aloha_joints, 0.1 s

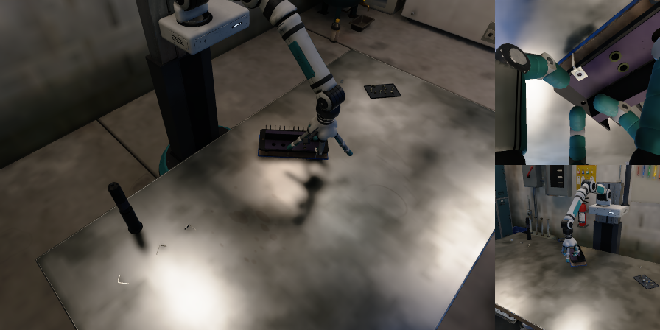R joints 0 67 65 8 52 -131, 712 29 71, -7 11 -99, -58 80 13, 35, tips 0 -26 132, 112 -36 130, 15 21 132, -15 20 133, -111 -36 131. Torso joints 755. Base. Camera 1128 -772 973, -46 46 -76, 71 70 -1
[-0.001, 1.170, 1.136, 0.140, 0.903, -2.287, 0.22, 0.000, -0.026, 0.132, 0.112, -0.036, 0.130, 0.015, 0.021, 0.132, -0.015, 0.020, 0.133, -0.111, -0.036, 0.131, 0.755, 0.000, 0.000, 0.000]

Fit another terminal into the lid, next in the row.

[-0.004, 1.196, 1.099, 0.138, 0.915, -2.281, 0.22, 0.000, -0.026, 0.132, 0.114, -0.037, 0.128, 0.014, 0.020, 0.132, -0.015, 0.021, 0.133, -0.113, -0.037, 0.128, 0.755, 0.000, 0.000, 0.000]
